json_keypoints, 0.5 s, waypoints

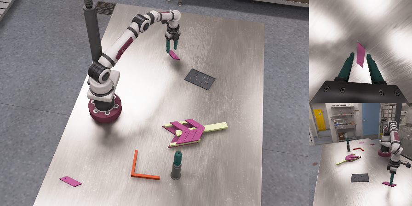R 269 466 40, 0 -1 -100, 73 68 -1, 39. Camera 445 -1022 1514, -11 59 -80, 98 19 1
{"arm": {"points": [268.8, 467.5, 160.2, 247.1, 446.5, 40.4, 290.4, 486.5, 40.1]}}

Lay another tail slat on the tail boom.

{"arm": {"points": [272.3, 467.1, 137.4, 250.8, 446.5, 17.5, 294.0, 486.6, 17.3]}}
